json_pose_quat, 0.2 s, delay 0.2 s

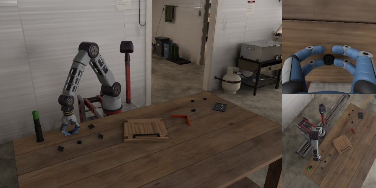R 564 -412 3, 0 0 -100, 7 -100 0, 17, tips 18 -18 129, 18 15 128, -18 19 130, -18 -20 130. Base. Camera 2031 -683 881, -81 45 -38, 49 87 0
{"arm": {"position": [0.564, -0.412, 0.003], "rotation": [0.002, 0.999, 0.037, -0.001], "gripper": 0.017, "thumb": [0.018, -0.018, 0.129], "index": [0.018, 0.015, 0.128], "middle": [-0.018, 0.019, 0.130], "ring": [-0.018, -0.020, 0.130]}, "base": [0.000, 0.000, 0.000]}

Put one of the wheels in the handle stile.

{"arm": {"position": [0.569, -0.406, 0.021], "rotation": [-0.001, 1.000, 0.019, 0.002], "index": [0.018, 0.016, 0.128], "middle": [-0.018, 0.015, 0.129], "ring": [-0.018, -0.017, 0.128]}}
